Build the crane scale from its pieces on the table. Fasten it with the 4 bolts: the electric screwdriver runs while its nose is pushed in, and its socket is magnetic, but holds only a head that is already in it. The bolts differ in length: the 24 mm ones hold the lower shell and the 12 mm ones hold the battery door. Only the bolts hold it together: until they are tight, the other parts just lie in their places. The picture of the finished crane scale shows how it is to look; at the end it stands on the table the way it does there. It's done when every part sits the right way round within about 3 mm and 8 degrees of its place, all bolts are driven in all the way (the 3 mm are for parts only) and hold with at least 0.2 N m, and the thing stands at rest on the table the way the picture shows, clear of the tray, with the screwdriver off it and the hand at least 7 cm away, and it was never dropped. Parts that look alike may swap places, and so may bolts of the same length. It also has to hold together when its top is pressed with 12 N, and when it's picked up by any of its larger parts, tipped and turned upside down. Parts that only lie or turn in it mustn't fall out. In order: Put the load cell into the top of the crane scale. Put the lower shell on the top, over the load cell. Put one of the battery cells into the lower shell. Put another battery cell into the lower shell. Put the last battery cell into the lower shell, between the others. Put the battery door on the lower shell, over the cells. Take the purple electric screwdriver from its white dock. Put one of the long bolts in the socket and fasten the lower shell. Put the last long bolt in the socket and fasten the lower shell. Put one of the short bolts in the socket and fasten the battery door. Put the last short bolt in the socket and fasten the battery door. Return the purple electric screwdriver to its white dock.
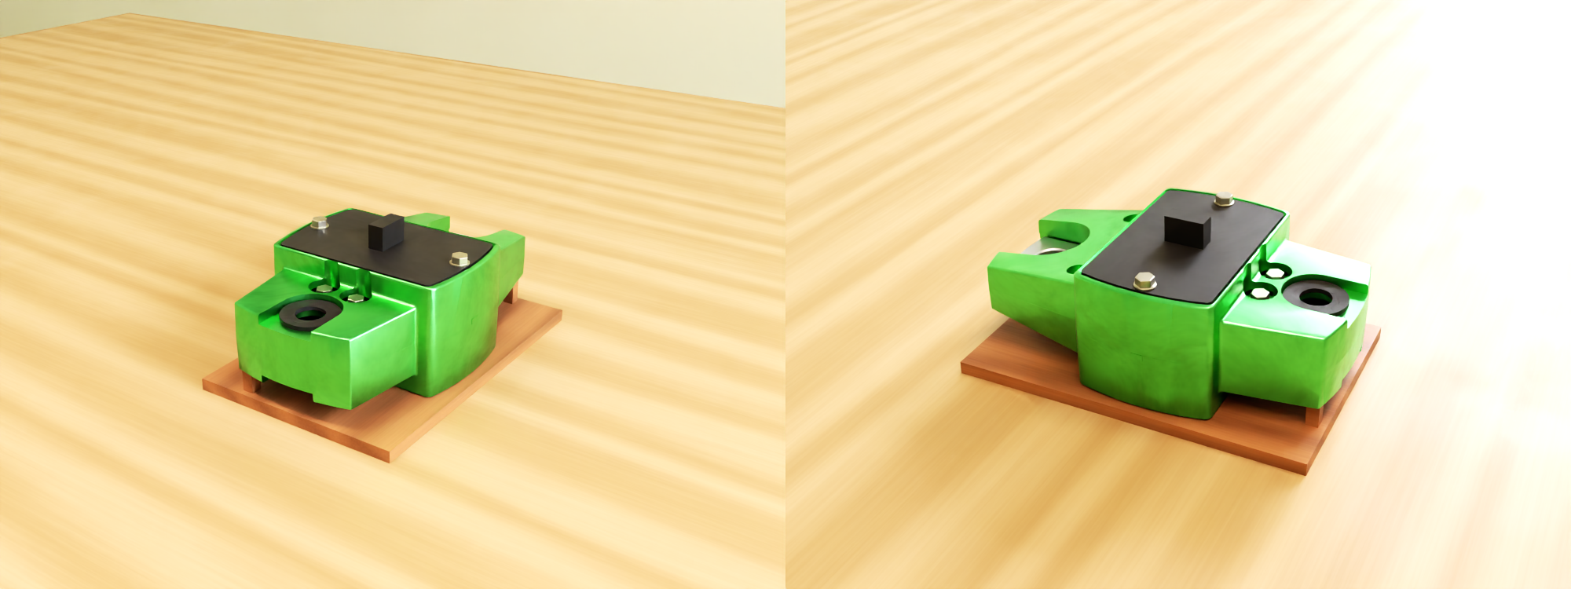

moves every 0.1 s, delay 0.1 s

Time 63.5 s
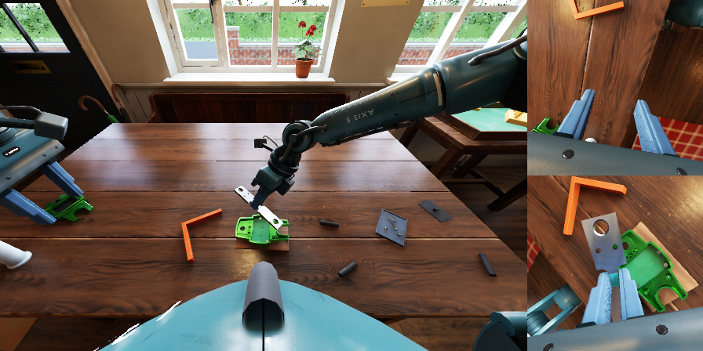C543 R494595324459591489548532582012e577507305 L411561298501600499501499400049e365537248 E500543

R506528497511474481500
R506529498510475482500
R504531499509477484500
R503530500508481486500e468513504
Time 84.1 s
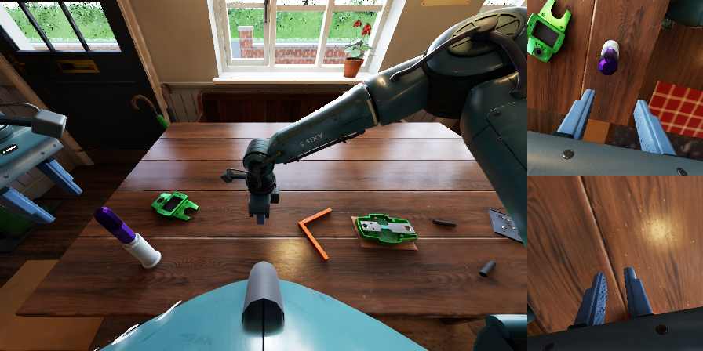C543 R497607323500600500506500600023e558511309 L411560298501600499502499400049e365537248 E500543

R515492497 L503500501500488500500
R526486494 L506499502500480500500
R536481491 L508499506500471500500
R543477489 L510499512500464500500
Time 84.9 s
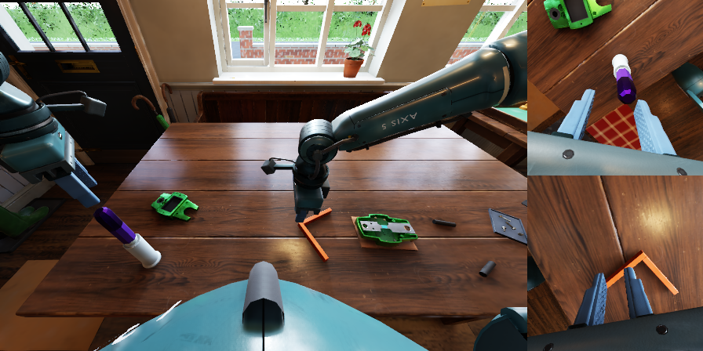C543 R524593316499600501506499600023e584501299 L417564309501600499568499427049e368539259 E500543

R548476486 L504539540501484500511
R548475486e556518462 L504542539501487500500
R548474486 L503542539500489500506
R549474487e547523455 L502543539500490500500e513513521
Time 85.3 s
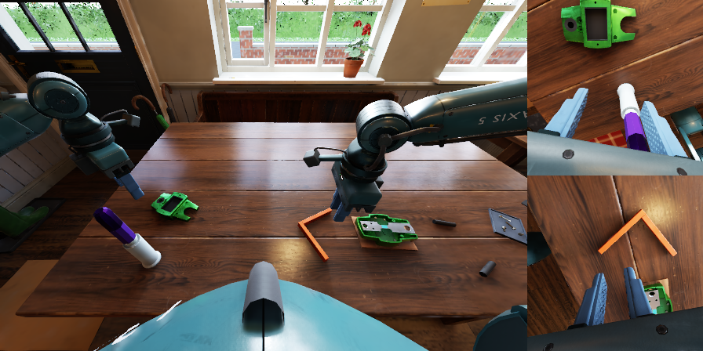C543 R543583311499600501506499600023e607503284 L418580326501600499583499445068e372545269 E500543

R549474487e541527455 L502542538501491500506
R548475487 L501541537501491500500
R548476488 L501540533501492500500
R548477488 L502537525501494500500
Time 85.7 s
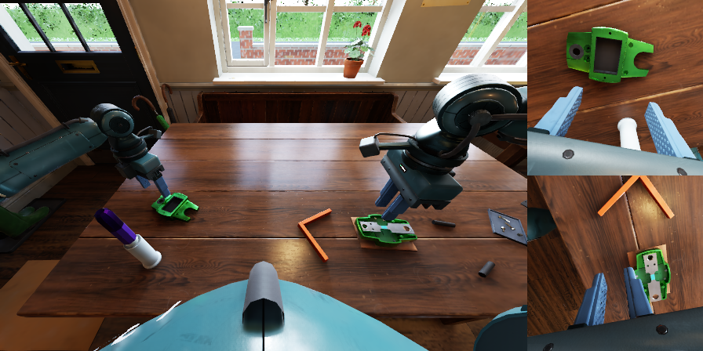C543 R566572305499600501506499600023e627518260 L419600343502600499591498458076e379553280 E500543

R547477488 L502530516
R543479488 L501523508501499501500
R535483490 L500515503501499500505
R524488493
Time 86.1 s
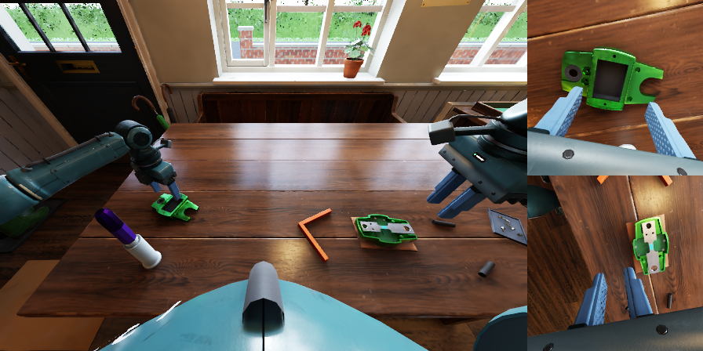C543 R581564300499600501506499600023e632527249 L420610347501600499592499461076e382556282 E500543

R514492497
R506496499 L500500500500500500497
L500500500
hold
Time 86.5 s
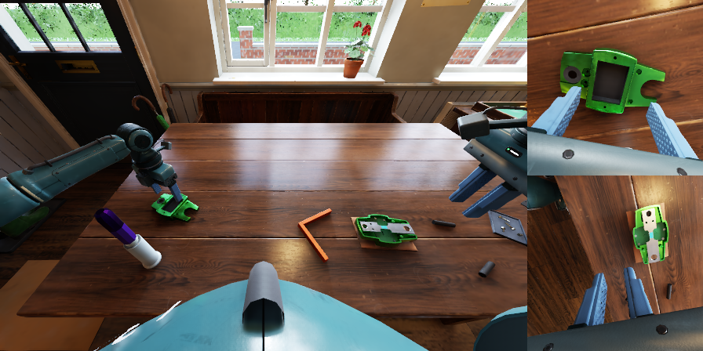C543 R586562299499600500506500600023e633531245 L420611347501600500592499462078e382557282 E500543

hold
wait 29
L499503500
L499507501
L497514502500499500500
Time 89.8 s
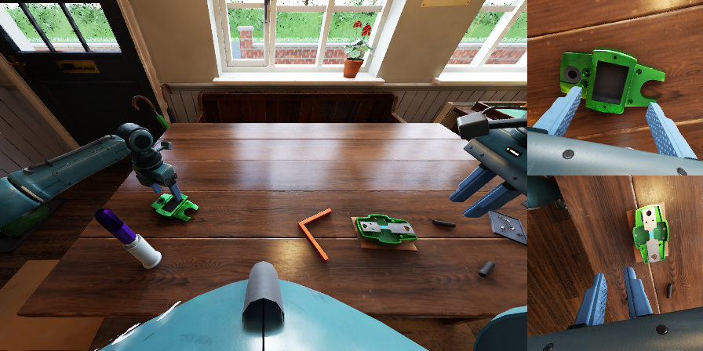C543 R586562299500600500506500600023e633531245 L420611347501600500592499462078e382557282 E500543

L496521502500498500500
L496524502
L497521501
L499516501
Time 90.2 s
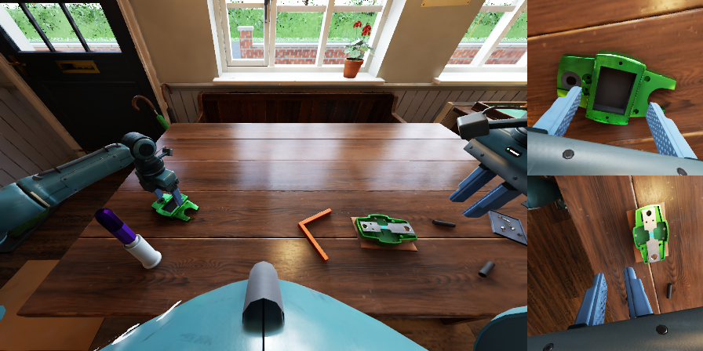C543 R586562299500600500506500600023e633531245 L418619348501600499593499463078e383560282 E500543

L499512500
L499508500
hold
hold
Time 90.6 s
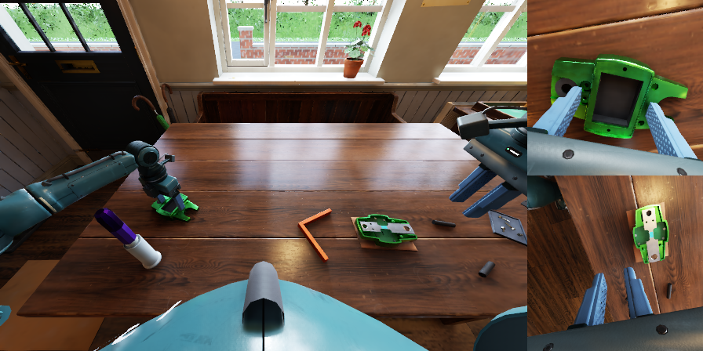C543 R586562299500600500506500600023e633531245 L418625348501600499593499463078e384562282 E500543

L500500500500499500460
L500500500500499500460
L500500500500500500460
L501500500500501500460
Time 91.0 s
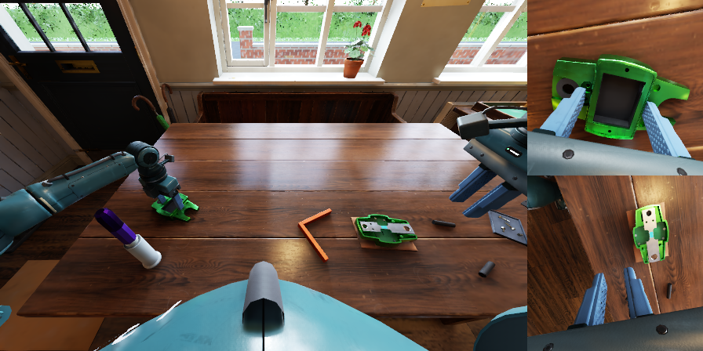C543 R586562299500600500506500600023e633531245 L418624348501600500593499464064e384562282 E500543

L500502500500500500460
L500502500500500500490
L500502500500500499490
L500502500500500499490
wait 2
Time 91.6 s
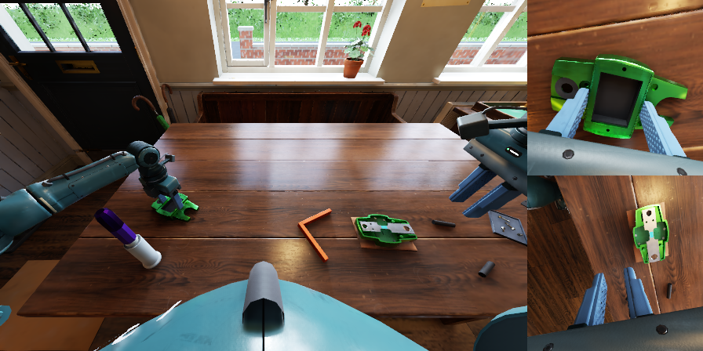C543 R586562299500600500506500600023e633531245 L418624348500600500593500464062e383562282 E500543

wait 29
L500498500
L500492500
L500479500
L502464499
L505454495e494482501
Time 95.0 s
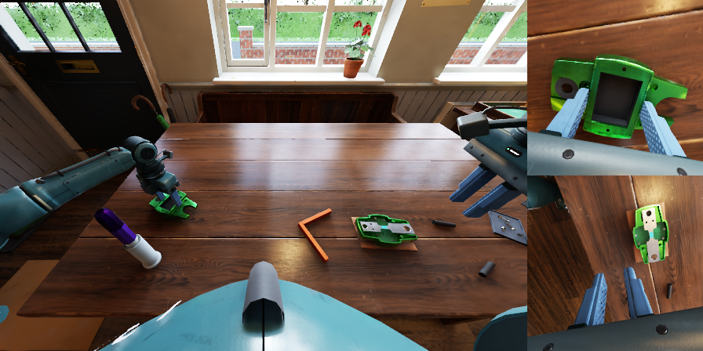C543 R586562299500600500506500600023e633531245 L418619348501600500593499464062e383561281 E500543

L509450488500499500500
L513450482499498500500
L518450477499498500500
L520452474500498500500
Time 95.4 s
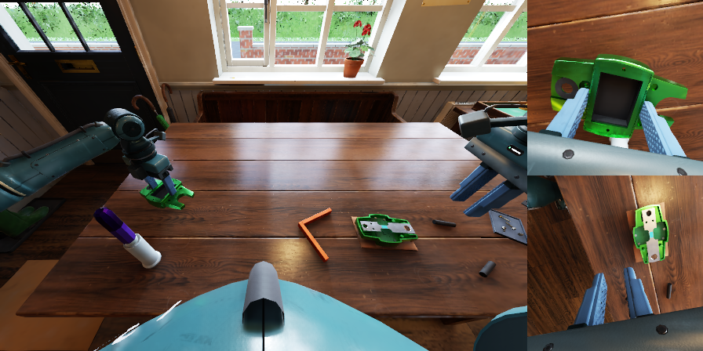C543 R586561299500600500506500600023e633531245 L422598342501600500594499466062e380553281 E500543

L522454472500498500500
L522454473499498500500e499479503
L523452473499497500500e500469505
L525453474500497500500e501463505
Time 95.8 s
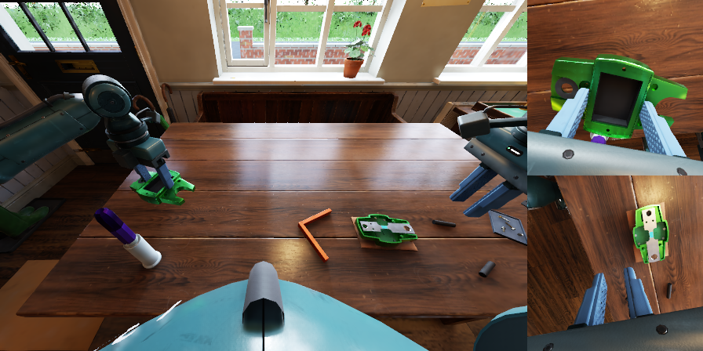C543 R586562299500600500506500600023e633531245 L432577330501600500595499469062e379544281 E500543

Re500501500 L528456474500497500500e504461506
L533459476499497499500e509458509
L537464476499496500500e514458510
L544469478500495500500e520460514
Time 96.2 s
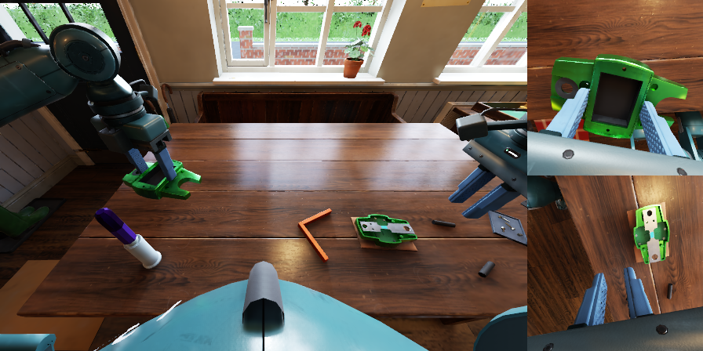C543 R586562299500600500506500600023e633531245 L443562321501600500596499472062e381532284 E500543

L549480479500494500500
L553491483499494499500
L554505489499494499500
L550519497500494499500e536495526
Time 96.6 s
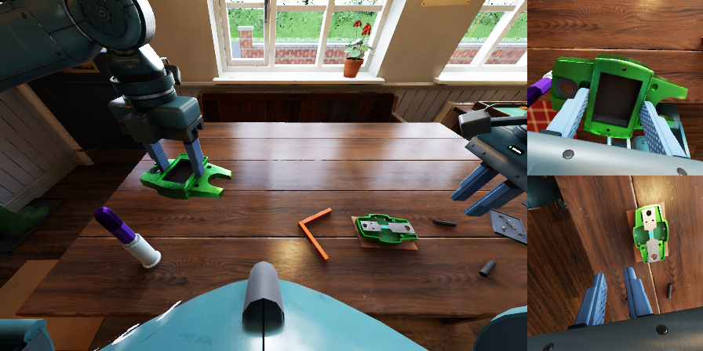C543 R586561299500600500506500600023e633531245 L463554313501600499598499480062e391518292 E500543

L546531505500495500500
L539538511500496499500
L533544514500496499500
L528547515
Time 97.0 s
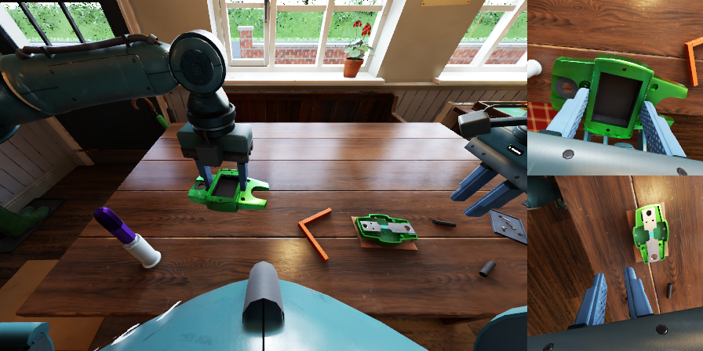C543 R586561299500600500506500600023e633531245 L481567315500600499599499488062e406519302 E500543

L525550517501497500500
L524551518501497500500
L523552519500497500500
L522549519500498499500
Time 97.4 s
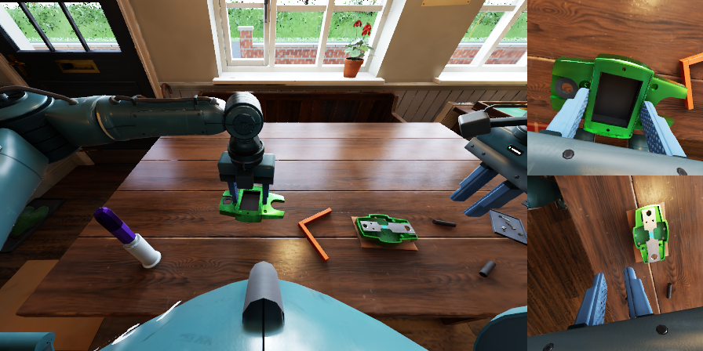C543 R586561299500600500506500600023e633531245 L493591323500600499600500493062e419532310 E500543

L521544517501498499500
L517535514501498500500
L511524509
L505513505
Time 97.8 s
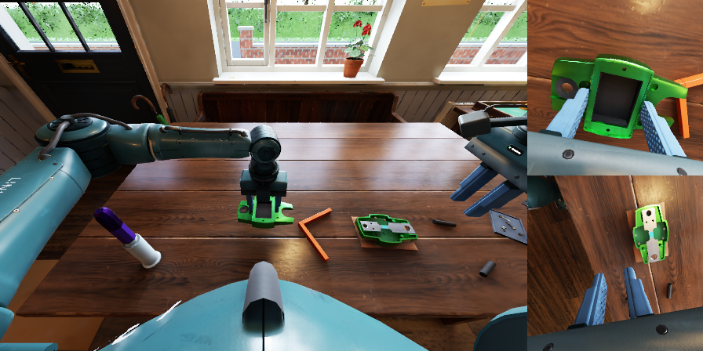C543 R586561299500600500506500600023e633531245 L500605328500600499600500495062e426539312 E500543

R500500500
hold
hold
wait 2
B500498500
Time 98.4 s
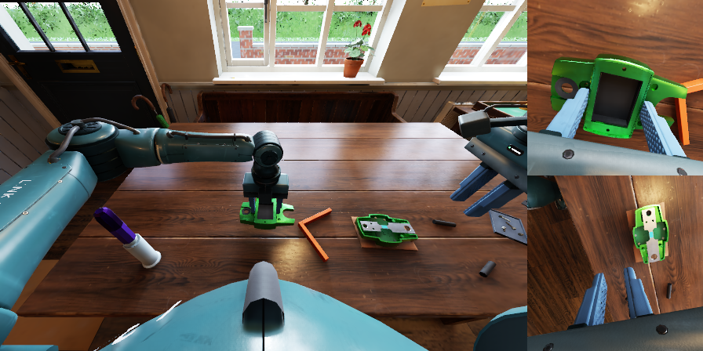C543 R587561299500600500506500600023e633531245 L500607329500600499600500495062e428541312 E500543

B500495500
L501500500 B500492500
L501500500 B500488500
B500484500
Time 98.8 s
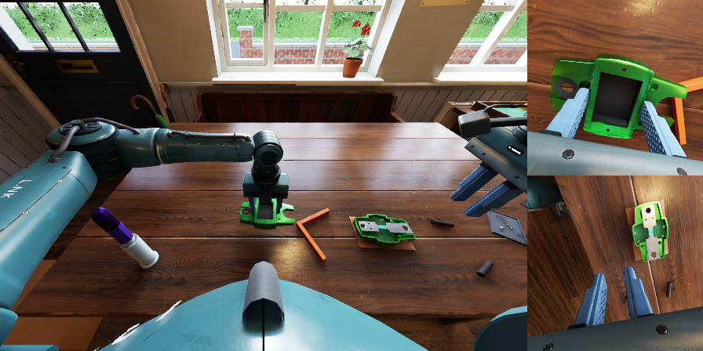C543 R587561299500600500506500600023e633531245 L500607329500600499600500495062e427541312 E500543

B500481500
B500478500
B500475500
B500472499
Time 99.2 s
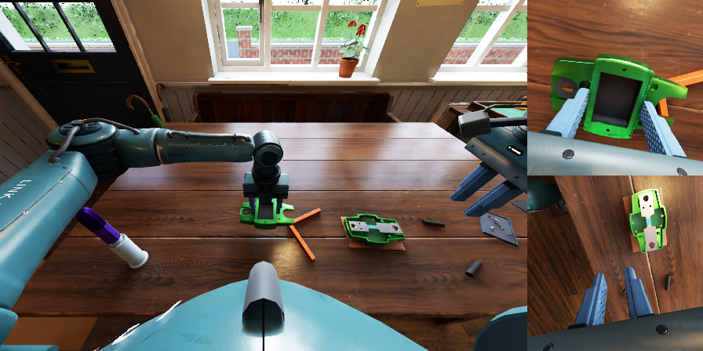C543 R587561299500600500506500600023e632531245 L500607329500600499600500495062e427541312 E500543

B500469499
B500467500
B500465500
B500463500
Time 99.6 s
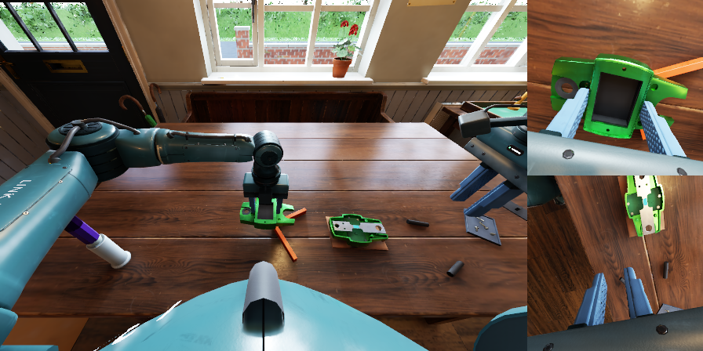C543 R587561299500600500506500600023e633531245 L500607329500600499600500495062e428541312 E500543

B500462500
B500460500
B500459499
B500459499
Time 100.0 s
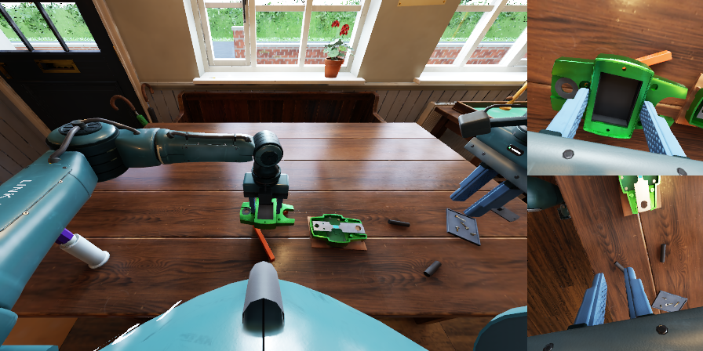C543 R587561299500600500506500600023e633531245 L500607329500600499600500495062e428541312 E500543

B500459500
B500459500
B500460500
B499461499
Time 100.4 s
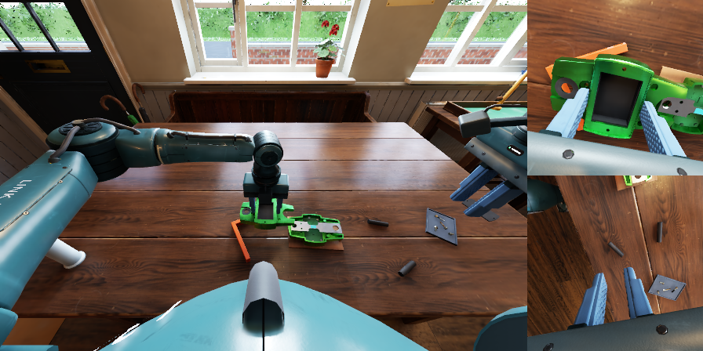C543 R587561299500600500506500600023e631531245 L500607329500600499600500495062e426541312 E500543

B499462500
B500464500
B500465500
B500468499
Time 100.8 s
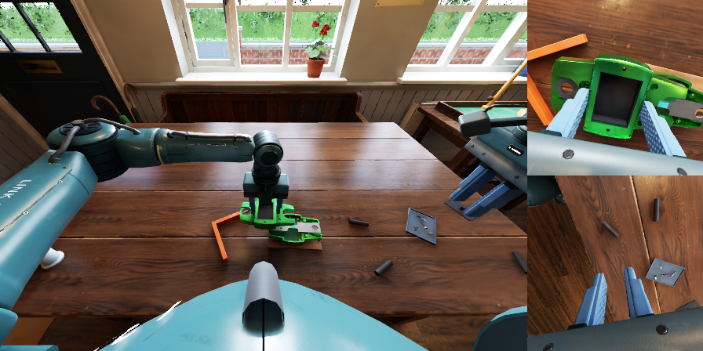C543 R586561299500600500506500600023e631531245 L500607329500600499600500495062e426541312 E500543

B500470499
B500473500
B500475500
B500478500
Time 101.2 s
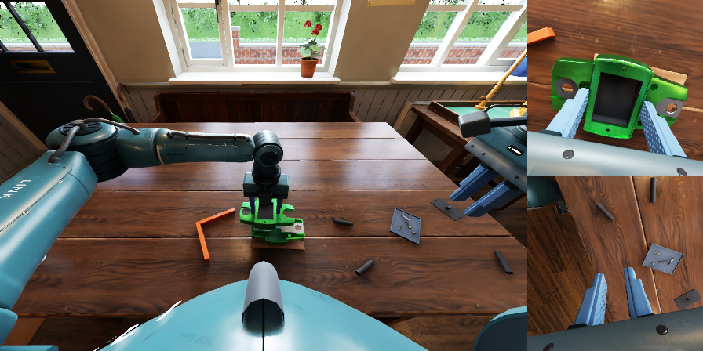C543 R586561299500600500506500600023e632531245 L500607329500600499600500495062e427541312 E500543

B500482500
B500486500
B500489500
B500492500
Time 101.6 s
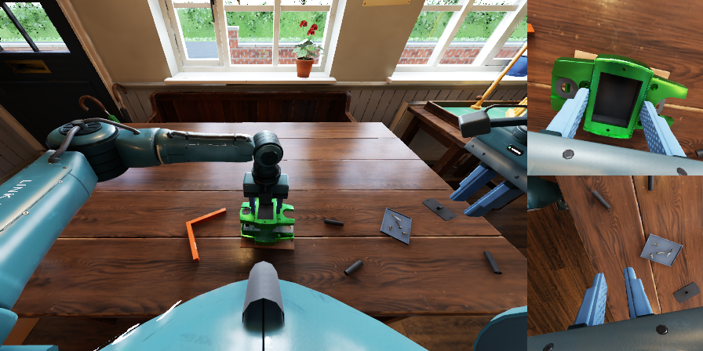C543 R587561299500600500506500600023e633531245 L500607329500600499600500495062e428541312 E500543

hold
hold
hold
hold
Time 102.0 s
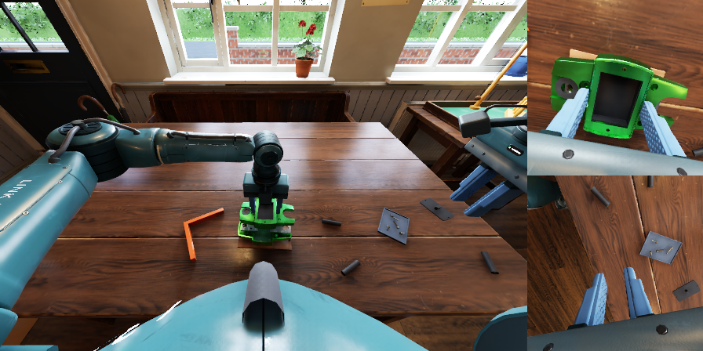C543 R587561299500600500506500600023e633531245 L500607329500600499600500495062e428541312 E500543

hold
hold
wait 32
L500500499
L499502498
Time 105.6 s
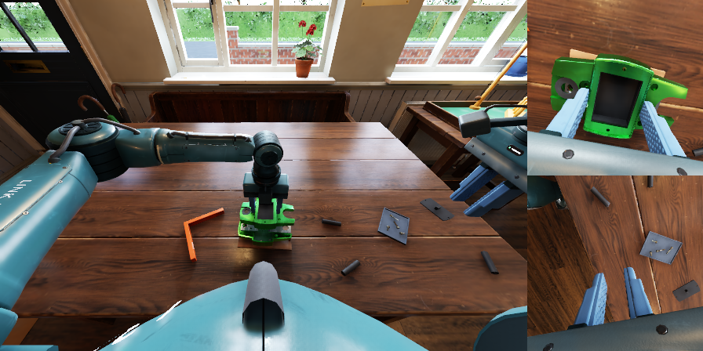C543 R587561299500600500506500600023e633531245 L500607329500600499600500495062e428541312 E500543

L499504497
L499504496
L499503496
L498503496
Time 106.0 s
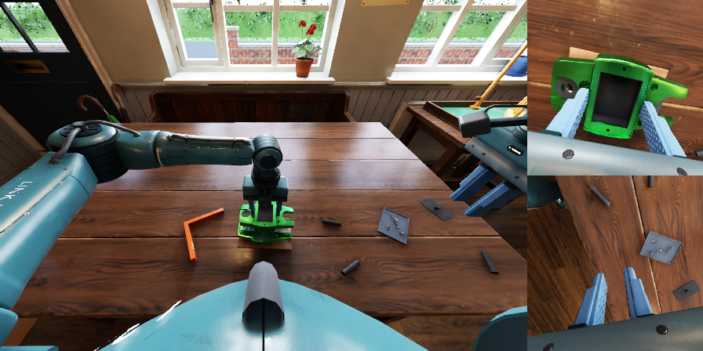C543 R587561299500600500506500600023e633531245 L500608328500600499600500495062e428542312 E500543

L498504496
L499505497
L499505497
L499504496
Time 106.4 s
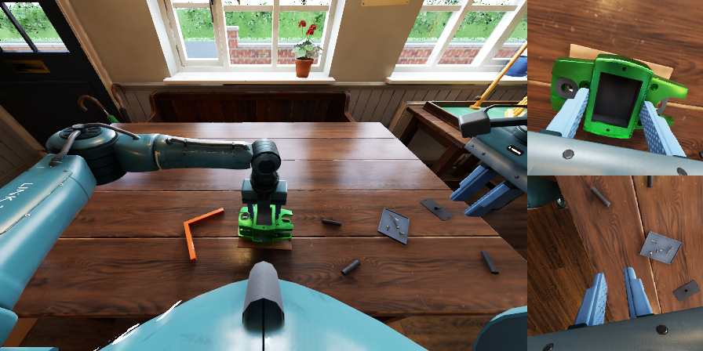C543 R587561299500600500506500600023e633531245 L499611326500600499600500495062e427544312 E500543

L499504496500501500500
L499504496
L499504496
L499504496
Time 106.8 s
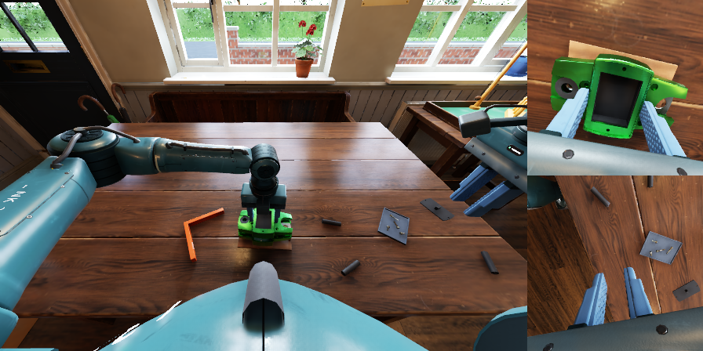C543 R587561299500600500506500600023e633531245 L499613325500600499600500494062e426545312 E500543

L499503498
L499503499
L500503500
L500503500
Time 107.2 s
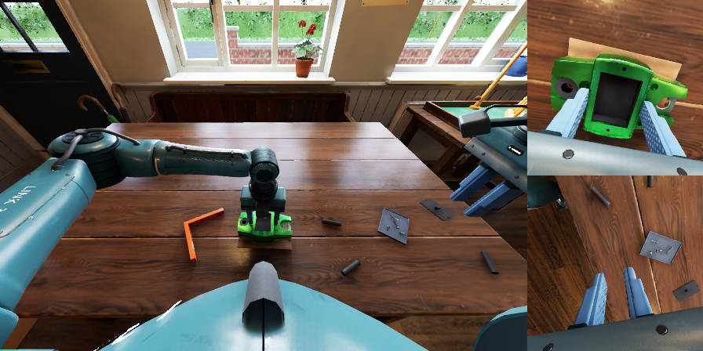C543 R587561299500600500506500600023e633531245 L499614324500600499600500494062e426545312 E500543

L500503500
L500503500
L500499500
L500500499
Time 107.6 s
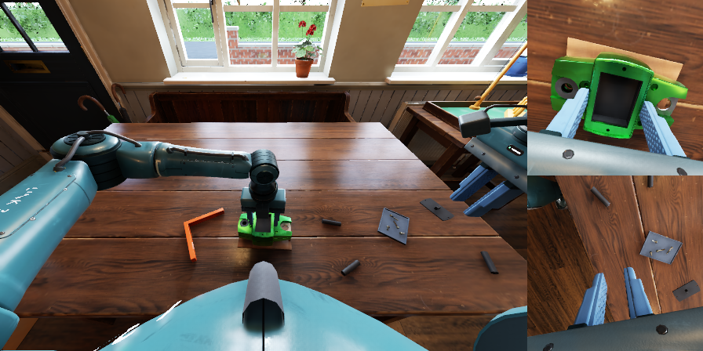C543 R587561299500600500506500600023e633531245 L499615324500600499600500494062e426546312 E500543

hold
hold
L500500500
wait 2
L499501499
L498501498
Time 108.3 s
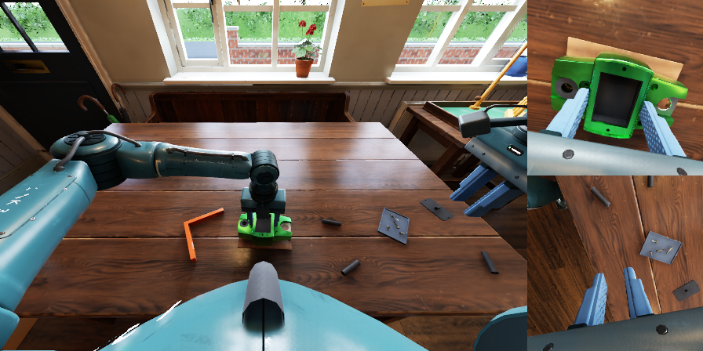C543 R587561299500600500506500600023e633531245 L499615324500600500600500495062e426546312 E500543

L498501497
L498501496
L500501497
L501502498
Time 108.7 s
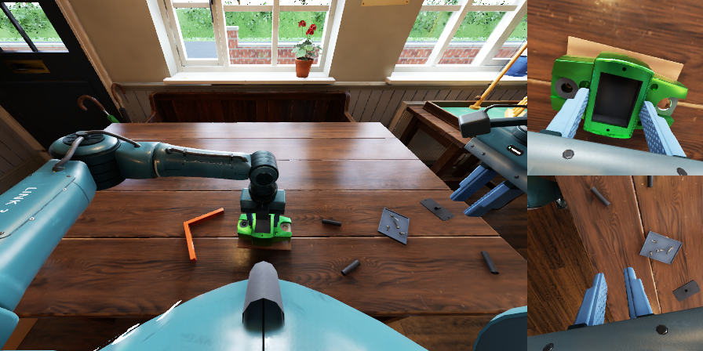C543 R587561299500600500506500600023e633531245 L499615323500600500600500495062e426546312 E500543

L501502499
L501502500
L501502501
L500502502
L500503501
L500503500
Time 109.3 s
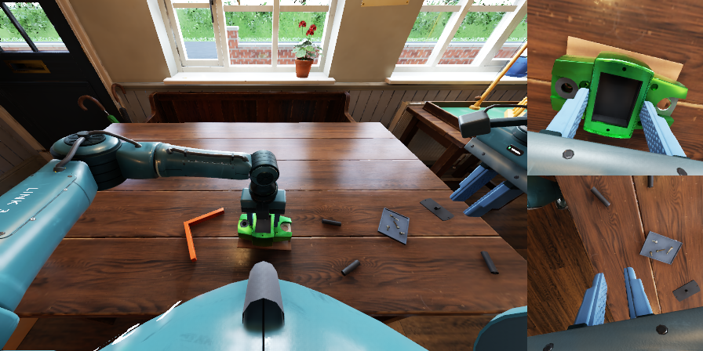C543 R587561299500600500506500600023e633531245 L499615324500600500600500494062e426546312 E500543

L500503499
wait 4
L500503499499500500514
hold
hold
hold
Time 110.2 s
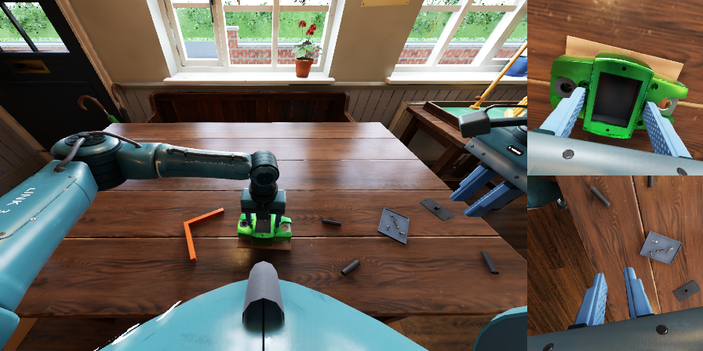C543 R587561299500600500506500600023e633531245 L499616323500600499600500494076e426547312 E500543

hold
L500496500
L500490501
L500478501
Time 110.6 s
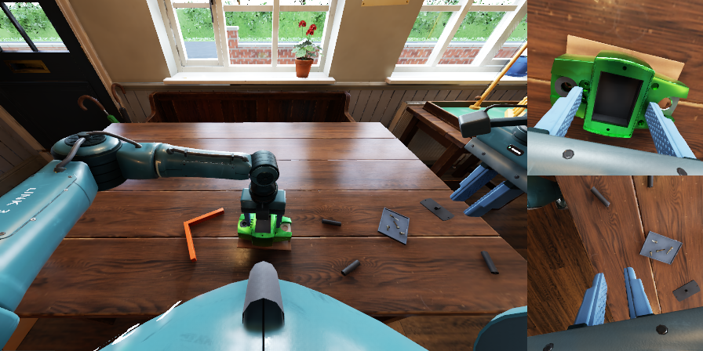C543 R587561299500600500506500600023e633531245 L499615323500600499600500494076e426546312 E500543

L500469500
L500471499
L500479500
L500490500500500500500
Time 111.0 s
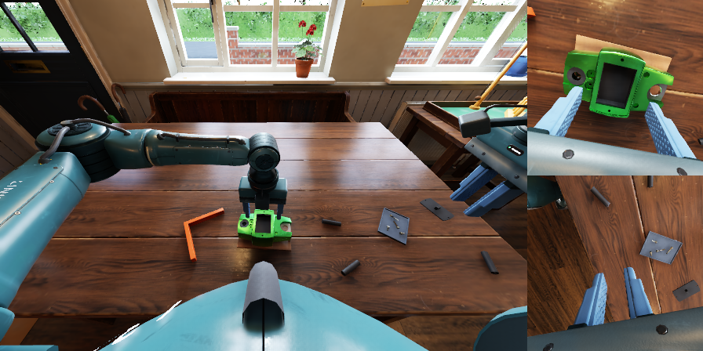C543 R587561299500600500506500600023e633531245 L499603323500600499600500494076e425541312 E500543

L500496500
hold
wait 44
R500500500500501500504 L499500500
R498503502500503500500 L495498498
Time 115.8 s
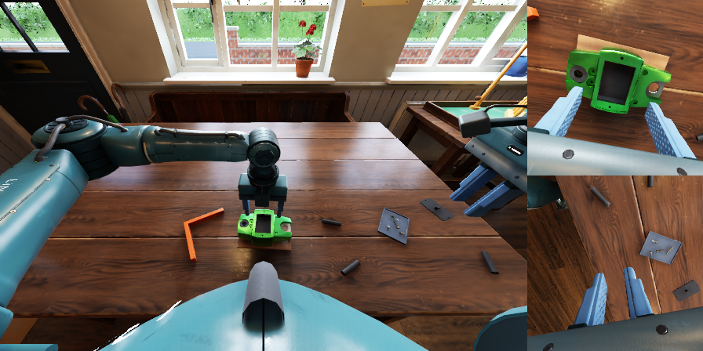C543 R587561299500600500506500600023e633531245 L499602323500600499600500494076e425540312 E500543

R495507505500507500505 L489495496
R491514510500515500500 L479489494e478491494
R487521515500523500508 L469485492
R482528519500530500500 L460482490
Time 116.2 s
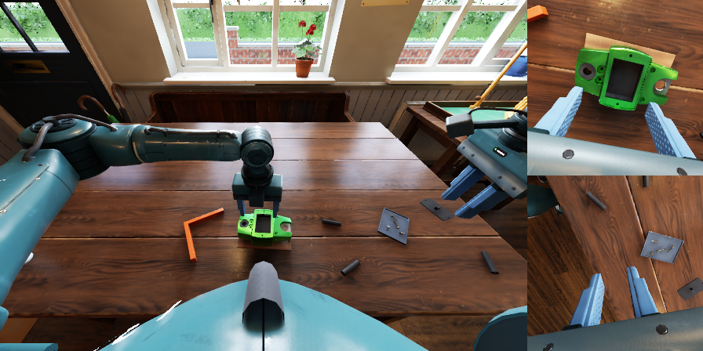C543 R584565302500600500521500598033e632528249 L492599321500600499600500494076e416537309 E500543

R480532523500535500508 L456482488
R478535524500538500500 L454479487
R478536524501539500509 L453477487e456487473
R477537524501540500500 L453476487
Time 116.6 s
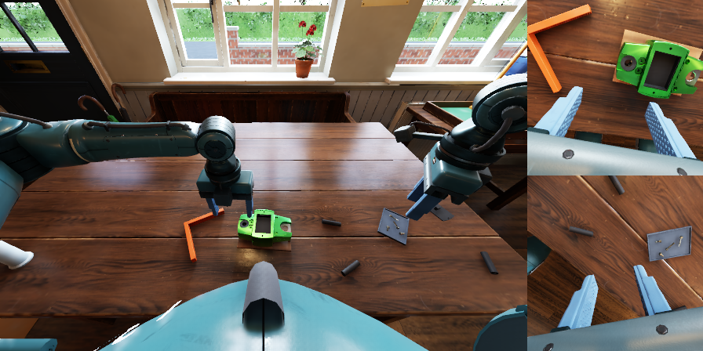C543 R577577310500600499560501580045e630524257 L477592317501600499600499494076e403535303 E500543

R477536525501540500508 L455477487
R477537525501540500500 L454479486
R478536525501539500508 L453479486
R479536524501537501500 L452479486
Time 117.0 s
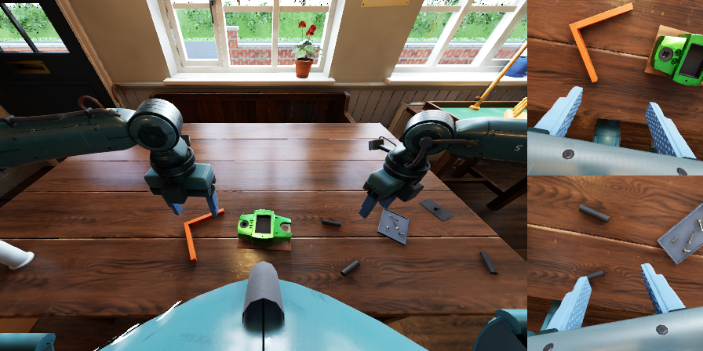C543 R566595321501600500596500528066e621522277 L455582310501600500600499494076e382531285 E500543

R480536523501535501503 L452477486
R484533518501528500500 L452477486
R489529513500519500500 L453477486
R494522507500510500500 L454478487
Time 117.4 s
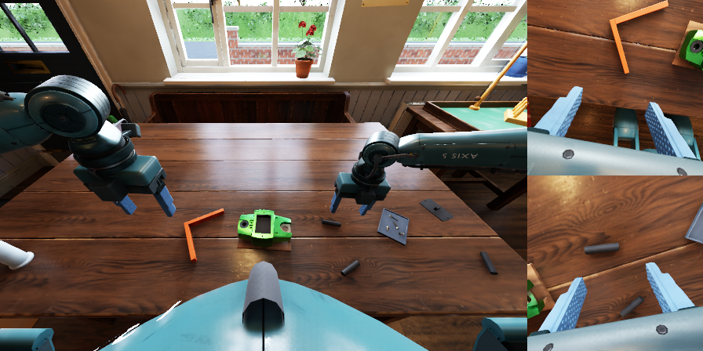C543 R559609329500600500599500483072e613526288 L435573304501600500600499494076e370531265 E500543

R498516503501504500500 L455478488
R500508501 L459480489
R500503500 L465482490
L475487493
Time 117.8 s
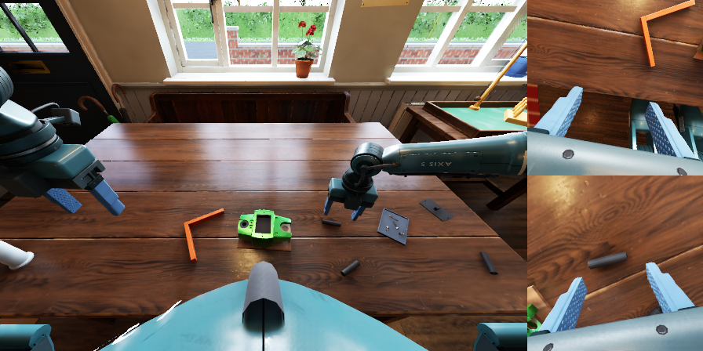C543 R558615331500600500597500477072e612528290 L418564299501600500600499494076e365534249 E500543

R500500500 L483492496
L491497498
hold
hold
